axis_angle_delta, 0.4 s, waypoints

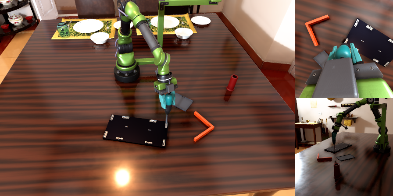R 440 196 156, 31 14 -94, 41 -91 0, 40. Camera 1111 41 865, -71 6 -70, 9 100 0

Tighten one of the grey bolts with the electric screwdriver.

position: 0.0 0.0 -0.5; gripper: 3.0
